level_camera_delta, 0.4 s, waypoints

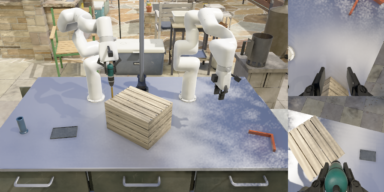R -183 610 1234, 11 90 -42, -96 -1 -27, 34. L 419 727 1183, 0 100 0, 18 0 -98, 50. Camera 976, 0 53 85, 100 0 0

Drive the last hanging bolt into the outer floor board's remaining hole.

R500494501500500500466 L499499500500500500500
